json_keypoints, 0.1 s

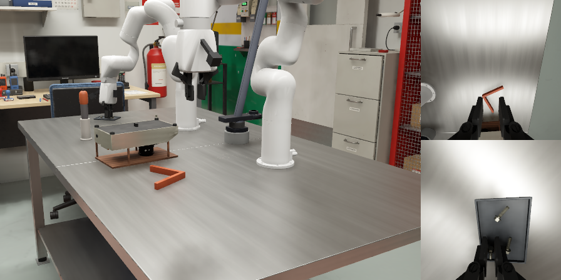R 304 -710 33, 8 7 -99, -73 -67 -11, 11. L 441 481 291, 0 0 -100, 100 0 0, 25. Camera 983 1499 439, -48 -84 -23, -87 50 0
{"right": {"points": [294.7, -718.1, 152.4, 315.7, -699.6, 34.7, 293.1, -720.4, 31.4]}, "left": {"points": [441.2, 480.6, 410.6, 464.1, 480.8, 290.7, 418.9, 480.9, 290.6]}}

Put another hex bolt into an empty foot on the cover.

{"right": {"points": [298.6, -716.1, 171.3, 318.6, -699.2, 53.4, 298.9, -717.4, 50.6]}, "left": {"points": [441.5, 480.7, 410.7, 464.1, 480.9, 290.7, 418.8, 481.0, 290.7]}}
